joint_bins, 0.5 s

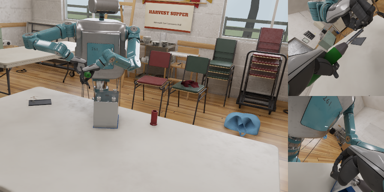R joints 75 51 -82 112 -62 58 119, 358 -99 994, -7 21 -98, -30 93 22, 0, tips 18 39 106, 20 52 108, 7 44 68. L joints 55 2 -38 73 63 -76 -48, 523 -60 979, 9 -18 -98, -3 98 -18, 0, tips 18 -62 117, 22 -68 124, 5 -38 120. Torso joints 350. Base. Camera 2086 132 1459, -94 10 -33, 9 99 7

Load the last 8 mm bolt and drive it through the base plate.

119 130 134 121 145 130 108 0 128 128 128 128 128 128 128 128 128 129 126 127 127 127 128 129 0 128 128 128 128 128 128 128 128 128 128 128 128 128
